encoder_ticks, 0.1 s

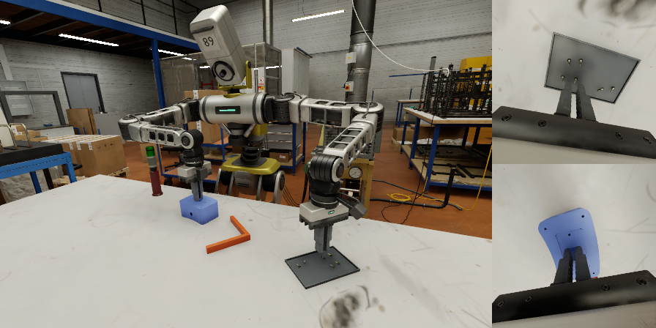R joints 81 18 -96 110 -101 85 14, 341 -8 73, 0 0 -100, -98 20 0, 7. L joints 71 75 -89 94 -96 73 68, 406 429 35, 0 0 -100, 74 -67 0, 9. Torso joints 366. Base. Camera 934 491 406, -86 -44 -28, -44 90 -5
2968,2252,957,3297,897,3014,2211,7,2859,2901,1034,3121,951,2881,2824,9,366,0,0,2048

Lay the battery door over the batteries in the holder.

2966,2253,955,3299,894,3012,2212,0,2859,2901,1034,3121,951,2882,2824,10,366,0,0,2048
